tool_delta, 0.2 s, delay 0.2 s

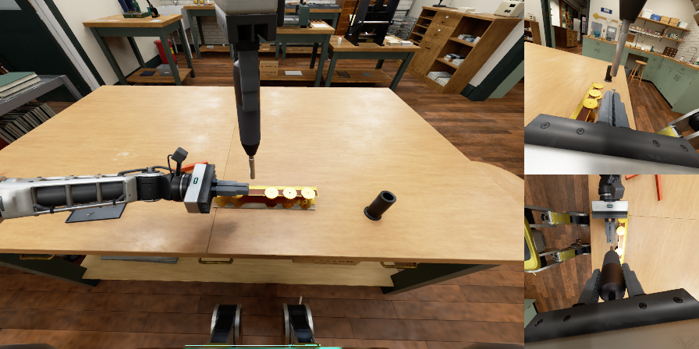R -23 112 258, 0 100 0, -26 0 97, 37. L -44 332 253, 99 10 3, 3 0 -100, 2. Base. Head 0 48. Camera 470, 0 74 67, 100 0 0

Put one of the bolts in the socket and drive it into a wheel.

R501500500500500500490 L500500502500500500498 B500500500 E501500
